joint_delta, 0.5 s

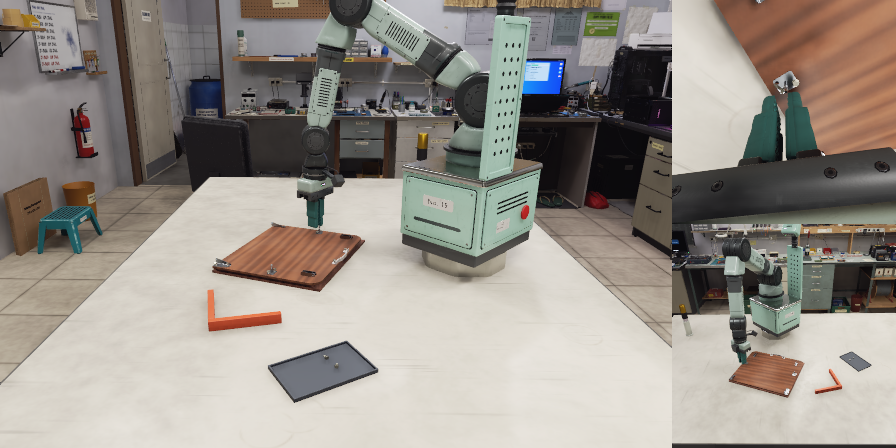R joints -22 52 4 118 -24 10 40, 366 145 43, 2 -1 -100, -15 99 -1, 10. Camera -596 1012 487, 67 -66 -33, -70 -72 1

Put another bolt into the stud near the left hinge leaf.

R493519493492500487502500
